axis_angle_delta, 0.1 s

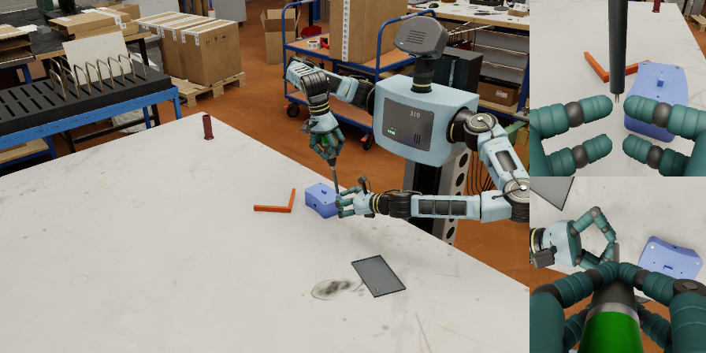R 449 -36 263, -7 23 -97, 17 -96 -24, 0, tips 20 -4 125, 19 6 126, -19 10 128, -19 -15 130. L 442 -3 104, 17 -94 -30, -98 -18 0, 7, tips 19 12 109, 19 -11 109, -19 -12 110, -19 12 110. Base. Camera 1352 833 929, -52 -69 -51, -78 63 -6

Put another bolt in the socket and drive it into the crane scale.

right position: 0.0 0.0 0.1; thumb: -0.2 1.4 -0.9; index: 0.0 -2.7 -2.0; middle: 0.0 -3.2 -2.3; ring: 0.0 3.8 -2.6
left position: 0.0 0.0 0.0; gripper: 0.8; thumb: 0.0 0.1 0.0; index: 0.0 -0.1 0.0; middle: 0.0 0.0 -0.1; ring: 0.0 0.1 0.0
base: 0.0 0.0 0.0
